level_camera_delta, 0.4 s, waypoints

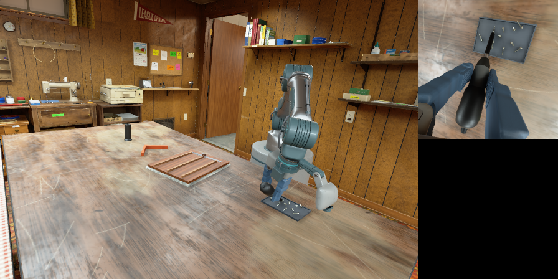R 240 377 685, -4 94 33, 60 28 -75, 31. Base. Camera 1213, 2 28 96, 100 -7 0

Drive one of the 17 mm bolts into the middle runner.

R498503499502500497491 B500500500
